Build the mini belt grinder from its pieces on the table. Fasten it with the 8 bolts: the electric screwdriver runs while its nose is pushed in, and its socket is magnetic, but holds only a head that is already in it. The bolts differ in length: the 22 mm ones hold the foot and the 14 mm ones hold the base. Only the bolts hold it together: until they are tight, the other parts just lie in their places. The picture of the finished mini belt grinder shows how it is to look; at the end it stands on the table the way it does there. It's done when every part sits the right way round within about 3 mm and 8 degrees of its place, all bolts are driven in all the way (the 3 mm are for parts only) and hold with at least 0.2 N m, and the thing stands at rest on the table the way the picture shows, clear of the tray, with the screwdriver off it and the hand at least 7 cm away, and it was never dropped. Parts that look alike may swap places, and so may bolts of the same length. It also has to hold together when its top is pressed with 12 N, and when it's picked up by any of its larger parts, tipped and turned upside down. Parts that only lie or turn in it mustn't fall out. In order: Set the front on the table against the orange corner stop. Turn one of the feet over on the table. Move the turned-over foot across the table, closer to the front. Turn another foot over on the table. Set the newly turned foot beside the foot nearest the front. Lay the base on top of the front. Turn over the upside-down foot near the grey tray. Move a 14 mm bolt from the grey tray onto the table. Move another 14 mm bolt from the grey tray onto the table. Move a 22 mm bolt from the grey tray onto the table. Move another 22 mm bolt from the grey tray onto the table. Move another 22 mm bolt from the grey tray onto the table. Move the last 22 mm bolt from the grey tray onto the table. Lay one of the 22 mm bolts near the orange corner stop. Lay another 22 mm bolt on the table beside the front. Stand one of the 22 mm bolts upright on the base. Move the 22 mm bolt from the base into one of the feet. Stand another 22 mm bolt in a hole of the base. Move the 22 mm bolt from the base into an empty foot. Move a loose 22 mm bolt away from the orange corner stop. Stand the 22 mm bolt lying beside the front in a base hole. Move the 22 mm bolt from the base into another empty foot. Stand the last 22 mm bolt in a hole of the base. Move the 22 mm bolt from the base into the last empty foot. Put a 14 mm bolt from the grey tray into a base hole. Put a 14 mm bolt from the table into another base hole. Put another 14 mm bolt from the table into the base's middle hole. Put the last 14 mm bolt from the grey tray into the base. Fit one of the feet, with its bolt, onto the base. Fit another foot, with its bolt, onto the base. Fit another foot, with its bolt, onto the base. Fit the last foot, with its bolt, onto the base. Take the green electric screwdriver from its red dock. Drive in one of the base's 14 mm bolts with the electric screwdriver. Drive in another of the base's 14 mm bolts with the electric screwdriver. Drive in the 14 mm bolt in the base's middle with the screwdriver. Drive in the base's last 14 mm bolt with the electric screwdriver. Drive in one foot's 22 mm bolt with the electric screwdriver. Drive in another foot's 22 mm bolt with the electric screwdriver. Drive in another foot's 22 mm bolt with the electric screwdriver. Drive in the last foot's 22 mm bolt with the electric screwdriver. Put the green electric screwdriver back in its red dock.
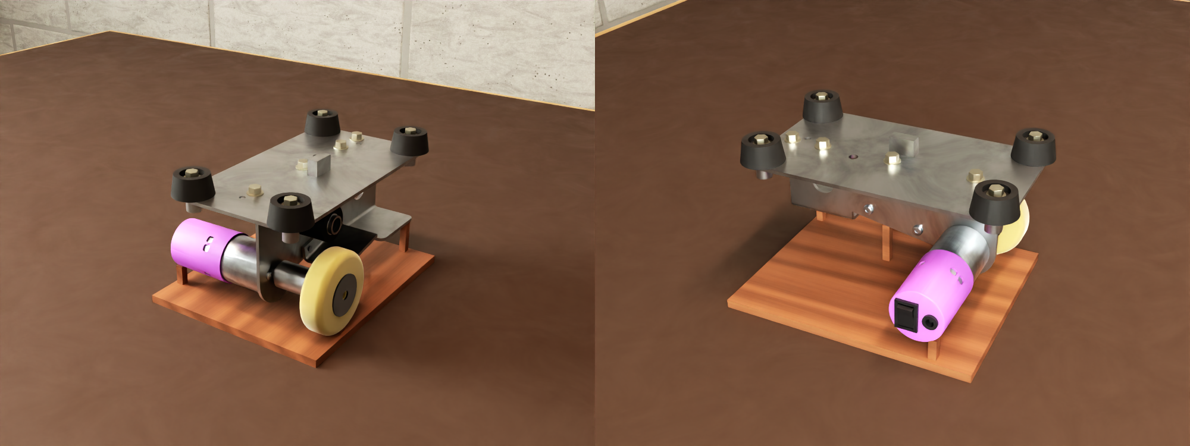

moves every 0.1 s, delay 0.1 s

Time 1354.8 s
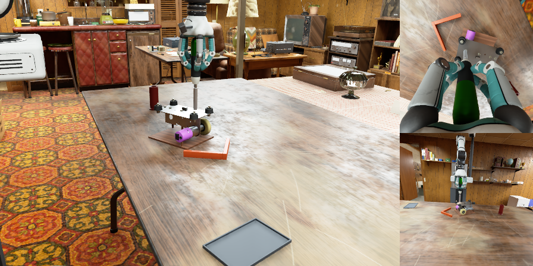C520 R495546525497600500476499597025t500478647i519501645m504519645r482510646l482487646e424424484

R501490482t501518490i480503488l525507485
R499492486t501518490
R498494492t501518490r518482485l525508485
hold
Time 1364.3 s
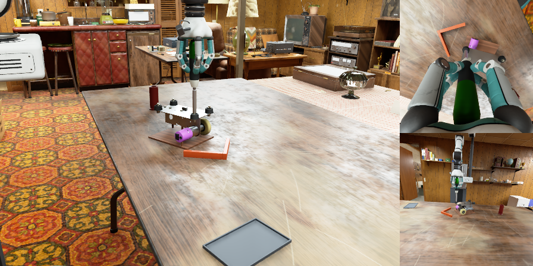C520 R495546516500600501476499597024t500479647i521499646m508518646r485513646l482490646e423422480

hold
hold
R498505498
hold
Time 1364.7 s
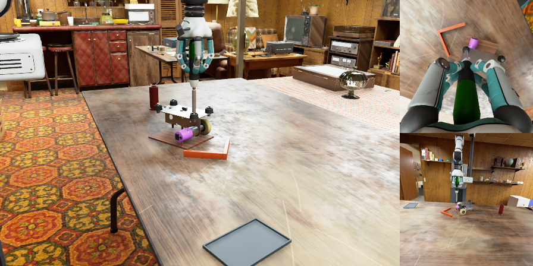C520 R495546516499600501476499597024t500479647i521499646m508518646r486513646l482491646e423422480

hold
R498506498
R498506498
hold
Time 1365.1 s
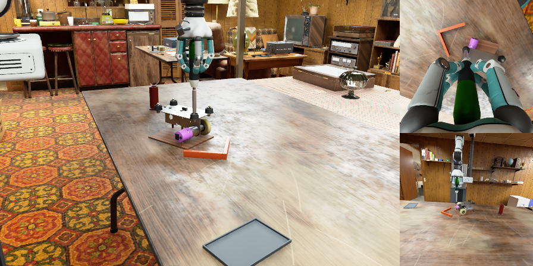C520 R495546516499600501476499597024t500479647i521498646m509518646r486513646l482491646e422422480

hold
hold
R498505498
hold
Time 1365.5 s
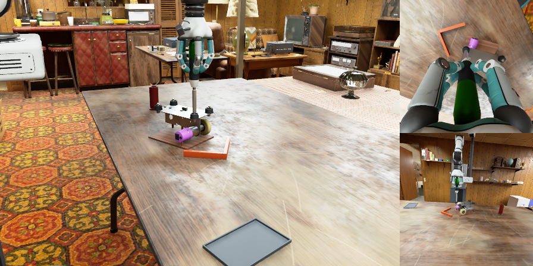C520 R495546516499600501476499597024t500479647i521498646m509517646r487514646l482492646e423422480

Rr517482485
Rm488480486
R497507498l522509486
Rl522510486
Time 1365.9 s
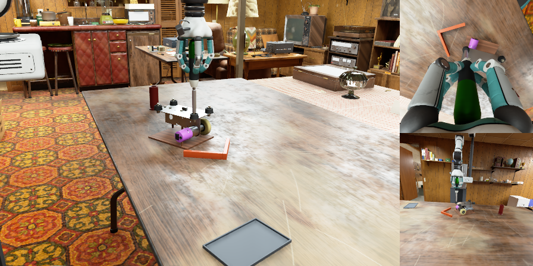C520 R495546516499600501476499597024t500479647i521497646m510517646r487514646l482492646e423422480

hold
Rm489479486
Rl522511486
R498505499i475503486
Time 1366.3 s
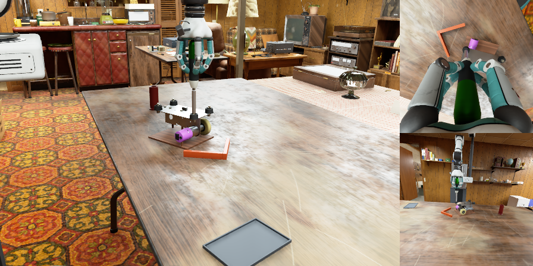C520 R495547516499600500476499597024t500479647i521497646m510517646r487514646l482492646e423422480

hold
R498505499
hold
R498506499
